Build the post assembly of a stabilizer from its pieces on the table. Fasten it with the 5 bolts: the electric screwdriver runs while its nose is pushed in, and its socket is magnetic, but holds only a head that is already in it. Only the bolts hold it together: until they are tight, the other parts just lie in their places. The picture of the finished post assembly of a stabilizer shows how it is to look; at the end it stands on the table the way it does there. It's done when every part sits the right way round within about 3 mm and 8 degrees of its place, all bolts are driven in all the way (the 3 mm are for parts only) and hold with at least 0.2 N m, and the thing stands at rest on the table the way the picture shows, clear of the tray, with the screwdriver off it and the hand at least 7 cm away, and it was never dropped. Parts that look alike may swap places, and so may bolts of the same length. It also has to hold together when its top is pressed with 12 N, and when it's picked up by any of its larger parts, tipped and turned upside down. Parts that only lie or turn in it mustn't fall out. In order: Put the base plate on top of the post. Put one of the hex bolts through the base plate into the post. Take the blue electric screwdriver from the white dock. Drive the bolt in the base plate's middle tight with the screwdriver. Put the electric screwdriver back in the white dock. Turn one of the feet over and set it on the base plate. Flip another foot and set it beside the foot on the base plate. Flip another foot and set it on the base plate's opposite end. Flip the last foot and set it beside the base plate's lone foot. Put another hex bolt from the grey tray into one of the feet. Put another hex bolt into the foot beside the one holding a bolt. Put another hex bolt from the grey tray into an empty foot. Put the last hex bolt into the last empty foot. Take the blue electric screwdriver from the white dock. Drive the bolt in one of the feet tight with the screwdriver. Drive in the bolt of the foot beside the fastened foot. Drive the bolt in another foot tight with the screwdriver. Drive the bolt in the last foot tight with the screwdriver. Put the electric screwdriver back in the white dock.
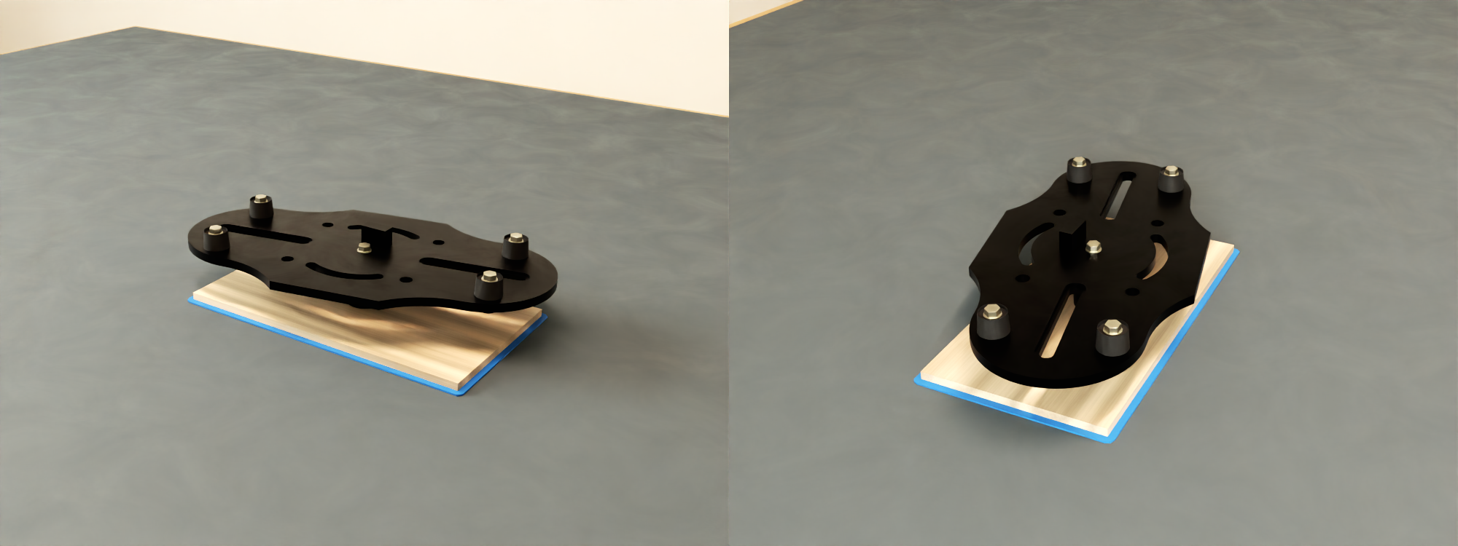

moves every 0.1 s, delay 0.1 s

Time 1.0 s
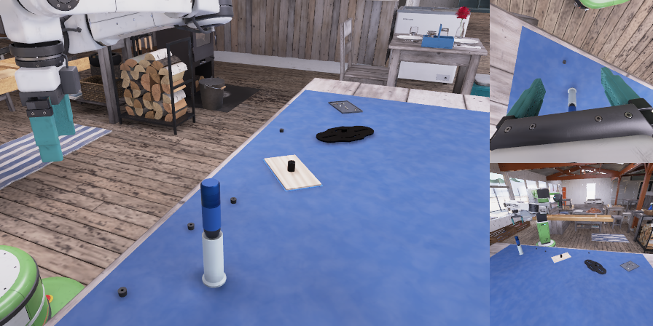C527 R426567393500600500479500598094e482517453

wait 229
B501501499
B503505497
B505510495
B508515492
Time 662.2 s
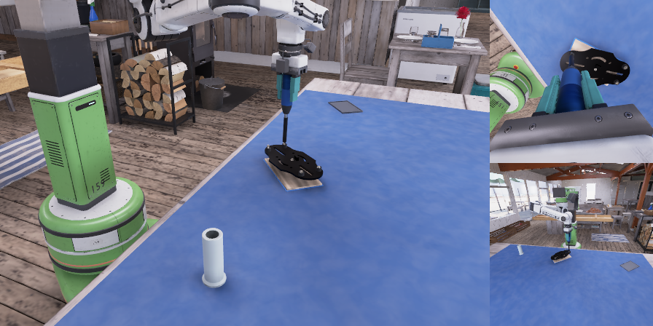C527 R534591531500600500577500437034e497512460

R501501500
hold
R501500500
hold
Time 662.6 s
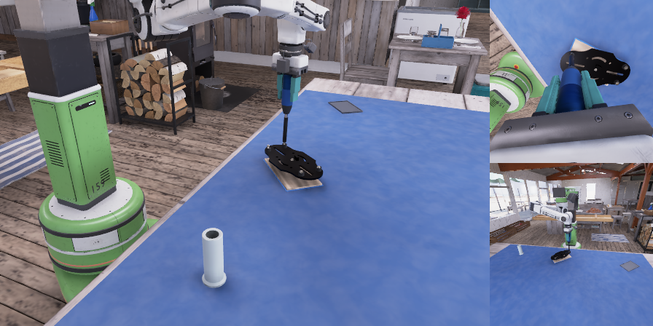C527 R534591531499600500577501437034e497512460

hold
hold
hold
hold
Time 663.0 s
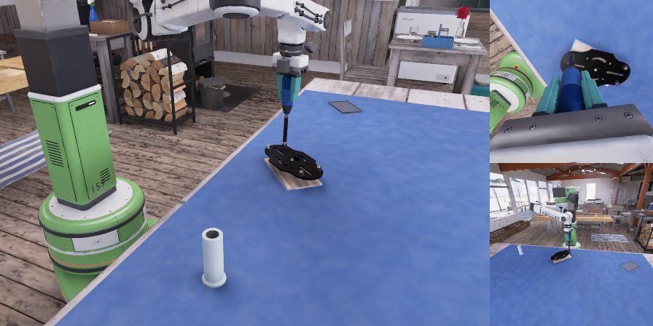C527 R534591531499600501577501437034e497513460

hold
hold
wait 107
R499501500
R499502500
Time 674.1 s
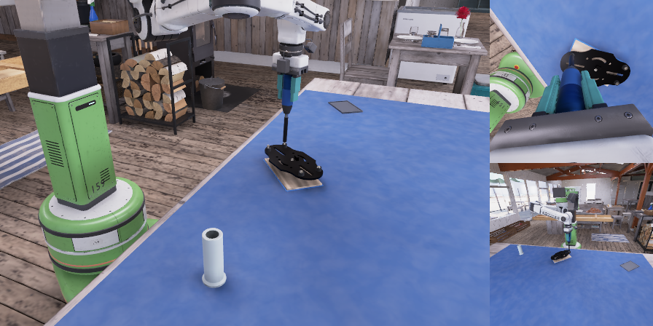C527 R534591531499600501577501437034e497513460

hold
R500502499
hold
R500502499
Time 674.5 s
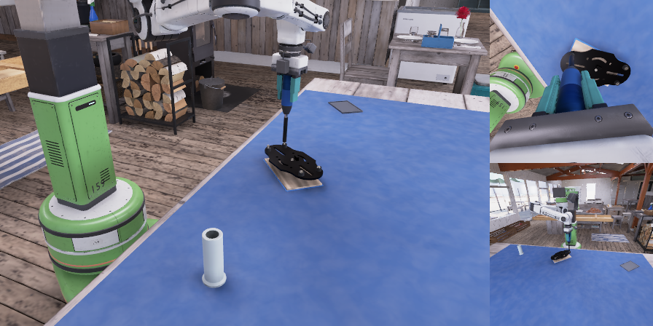C527 R534592531500600501577501437034e497513460

hold
R500503499
hold
R500501500
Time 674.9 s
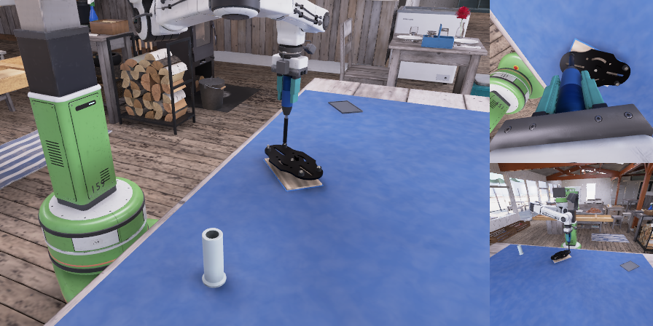C527 R534592531500600500577500437034e497513460

hold
R500502500
hold
R500503500
hold
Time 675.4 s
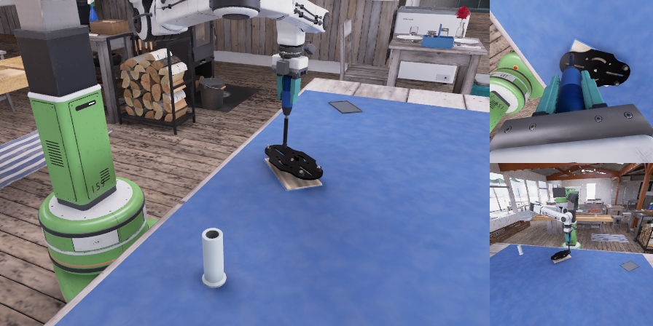C527 R534592531500600500577500437034e497513460

hold
hold
hold
R499502500
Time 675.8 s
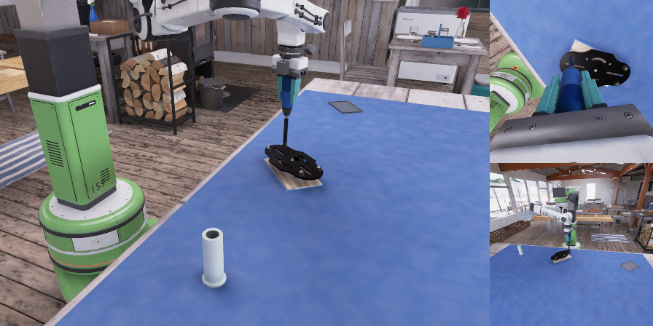C527 R534593531500600500577500437034e497513460

hold
hold
R500503500
hold
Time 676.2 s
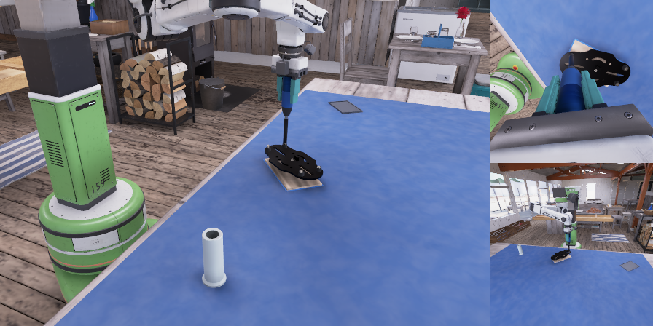C527 R534593531500600500577500437034e497513460

hold
hold
hold
hold
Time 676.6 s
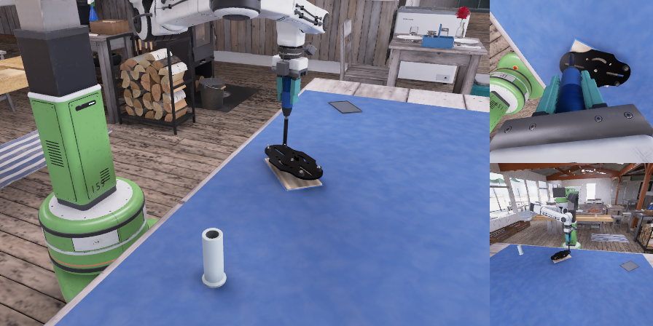C527 R534593531500600500577500437034e497513460

hold
hold
hold
hold
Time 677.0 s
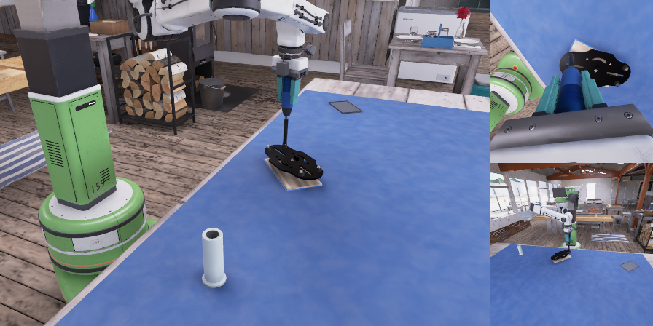C527 R534593531500600500577500437034e497513460

hold
hold
hold
hold
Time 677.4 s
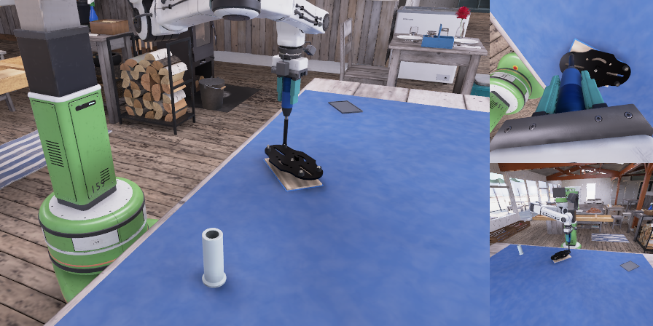C527 R534593531500600500577500437034e497513460

hold
hold
R499502500
R499503500
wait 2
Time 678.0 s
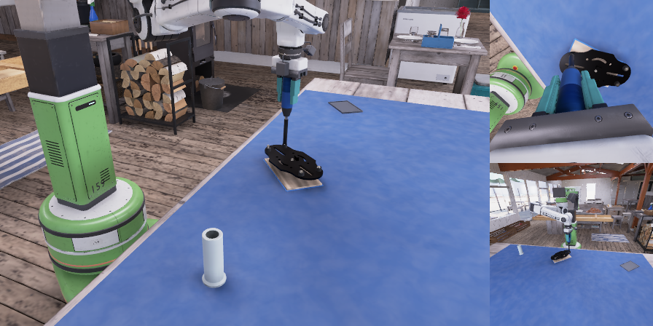C527 R534593531500600500577500437034e497514460

R500503500
hold
hold
hold
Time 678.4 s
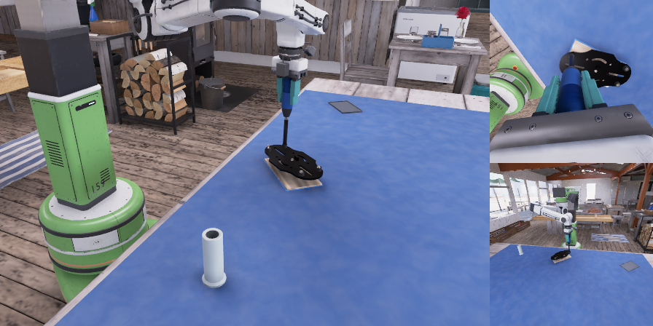C527 R534594531500600500577500437034e497514460

R499503500
hold
R500503500
R500503500
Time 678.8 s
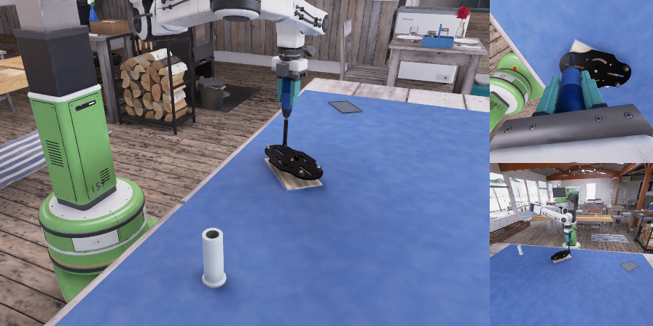C527 R534594531500600500577500437034e497514460

hold
hold
R499503500
hold
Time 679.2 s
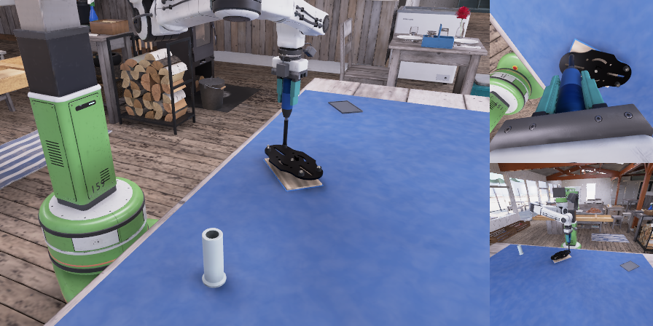C527 R534594531500600500577500437034e497514460

hold
R500503500
hold
hold
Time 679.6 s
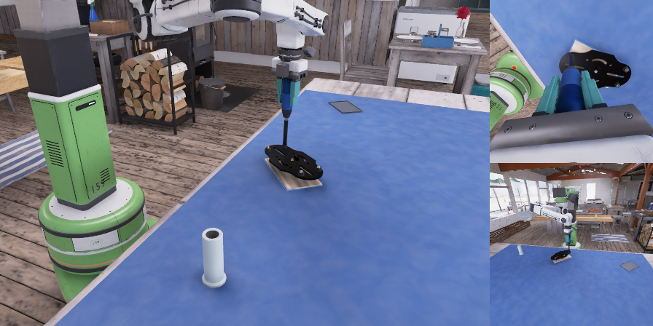C527 R534594531500600500578500437034e497514460

R499503500
hold
hold
R500503500
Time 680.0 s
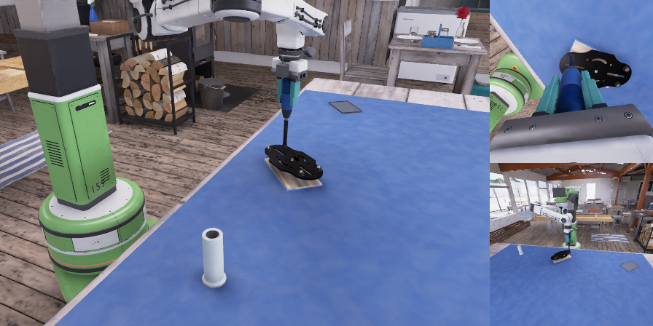C527 R534595531500600500577500437034e497514460

R500504500
hold
R499503500
hold
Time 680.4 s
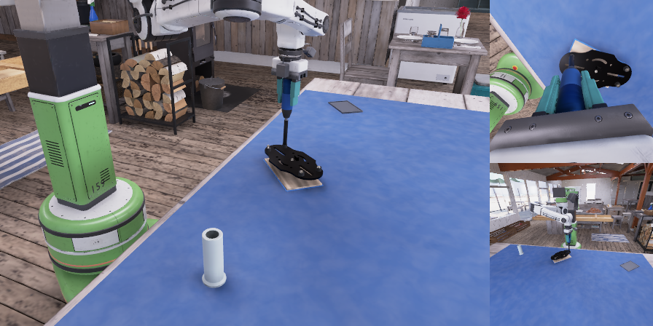C527 R534595531500600500577500437034e498514460

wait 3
R500504500
hold
R500503500
hold
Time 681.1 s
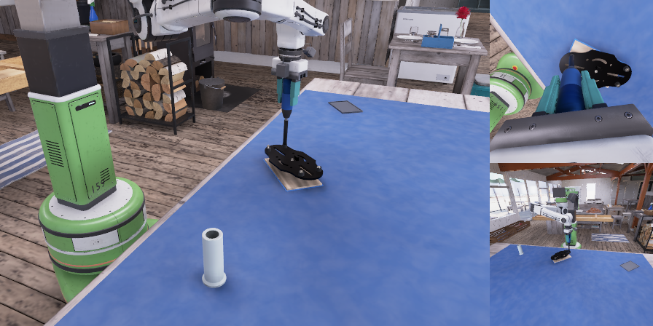C527 R534595531500600500577500437034e498514460

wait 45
R499500500
R499496500
R499492500
R499490500
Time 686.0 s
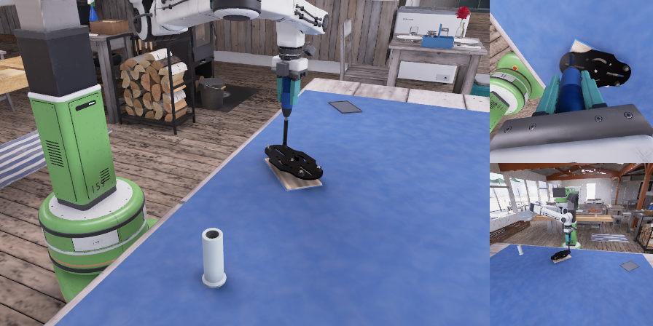C527 R534593531500600500577500437034e497514460

R496484498
R493481495
R486483491
R479486489
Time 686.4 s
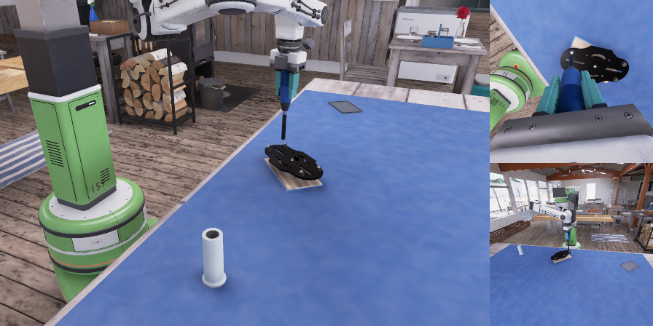C527 R532587529500600500577500437034e495511459

R475493487
R476499487
R482504490
R488505494
